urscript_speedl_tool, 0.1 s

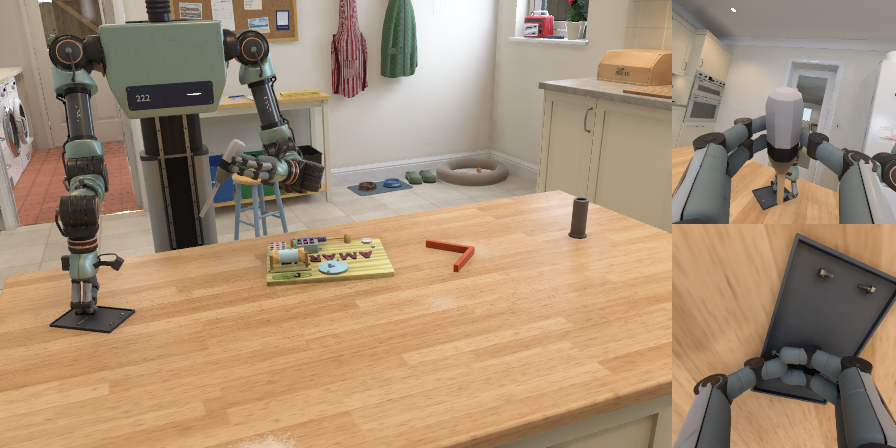R -572 615 1180, -7 100 -6, 11 -5 -99, 0, tips 0 -6 128, 12 4 129, -12 4 130. L -251 319 1335, -71 -35 -61, -59 -18 79, 27, tips 0 22 144, 12 -22 146, -12 -22 146. Base. Camera 617, -1 34 94, 100 4 0

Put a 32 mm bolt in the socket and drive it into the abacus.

speedl(in_tool([-0.003, 0.002, -0.031, 0.00, 0.00, 0.00]), a=5) # right
rq_move(255) # right
set_thumb([0.000, 0.000, 0.000]) # right
set_index([0.000, 0.000, 0.000]) # right
set_middle([0.000, 0.000, 0.000]) # right
speedl(in_tool([0.000, 0.000, 0.000, 0.00, 0.00, 0.00]), a=5) # left
rq_move(230) # left
set_thumb([0.000, 0.000, 0.000]) # left
set_index([0.000, 0.000, 0.000]) # left
set_middle([0.000, 0.000, 0.000]) # left
set_base([0.000, 0.000, 0.00])
